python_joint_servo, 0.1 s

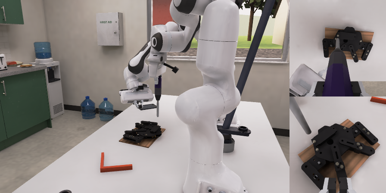R joints -31 31 51 128 27 54 46, 478 -100 140, -48 58 -66, 75 66 4, 4. L joints 32 -4 23 128 1 56 54, 356 -62 304, 2 0 -100, 0 100 0, 34. Camera 18 1080 545, 33 -91 -26, -94 -34 -1
right.servo_j([-0.549, 0.534, 0.888, 2.232, 0.471, 0.951, 0.807])
right.gripper.move(0.004)
left.servo_j([0.554, -0.076, 0.404, 2.230, 0.016, 0.970, 0.947])
left.gripper.move(0.034)

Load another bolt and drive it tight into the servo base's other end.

right.servo_j([-0.672, 0.416, 0.966, 2.282, 0.465, 1.006, 0.578])
right.gripper.move(0.007)
left.servo_j([0.552, -0.086, 0.401, 2.208, 0.020, 1.000, 0.940])
left.gripper.move(0.024)
